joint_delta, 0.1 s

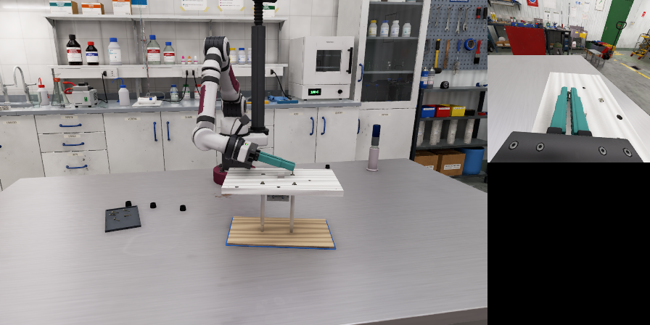R joints 20 44 108 53 91 2, 433 91 183, 28 92 -29, 96 -29 0, 6. Camera 1274 -168 449, -95 15 -28, 16 99 -1

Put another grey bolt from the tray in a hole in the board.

R500503499501499498494
